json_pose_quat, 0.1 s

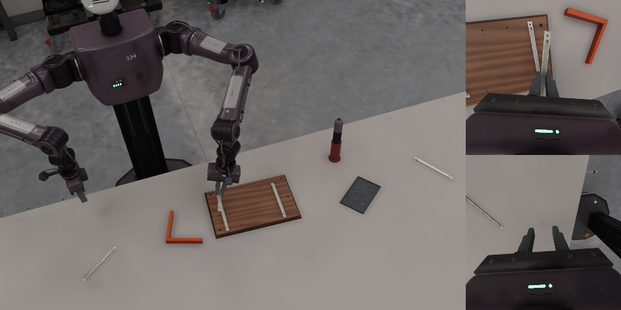R 402 -284 903, 0 3 -100, -100 0 0, 36. L 569 177 869, 0 -24 -97, -35 -91 23, 9. Base. Camera 1666 -96 2324, -64 19 -75, 37 93 -7
{"right": {"position": [0.402, -0.284, 0.903], "rotation": [0.013, -0.706, 0.708, 0.012], "gripper": 0.036}, "left": {"position": [0.569, 0.177, 0.869], "rotation": [0.120, 0.977, -0.176, 0.023], "gripper": 0.009}, "base": [0.000, 0.000, 0.000]}

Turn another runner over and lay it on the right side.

{"right": {"position": [0.402, -0.288, 0.902], "rotation": [0.003, -0.707, 0.707, 0.002]}, "left": {"position": [0.592, 0.205, 0.844], "rotation": [0.044, 0.993, -0.112, 0.006], "gripper": 0.000}}
